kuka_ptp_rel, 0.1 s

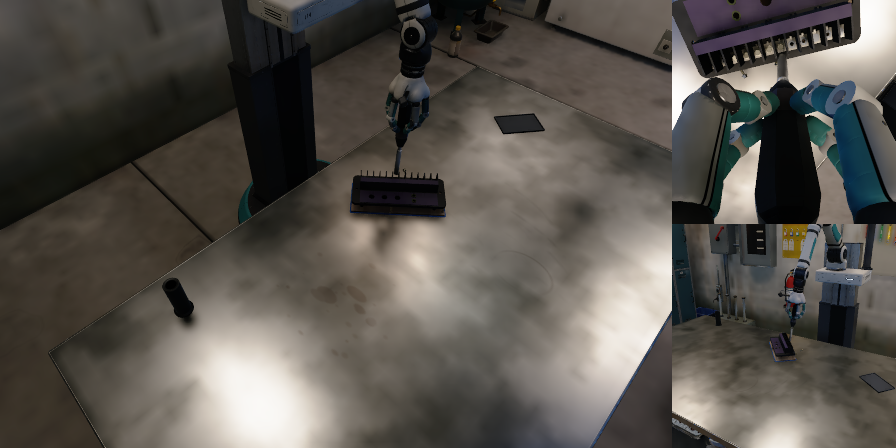R joints 5 37 113 -16 27 -143, 551 -74 217, 4 -13 -99, -88 46 -10, 26, tips 0 -20 145, 20 -6 146, 14 17 146, -13 18 146, -21 -7 145. Torso joints 832. Base. Camera 1103 -917 973, -45 47 -76, 73 69 -1

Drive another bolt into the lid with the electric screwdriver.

PTP_REL {A1 -2.99, A2 -0.20, A3 2.04, A4 -9.63, A5 -0.77, A6 8.71}
GRIP(11.3)
SET_ring({ring_x -0.3, ring_y -1.0, ring_z 0.0})
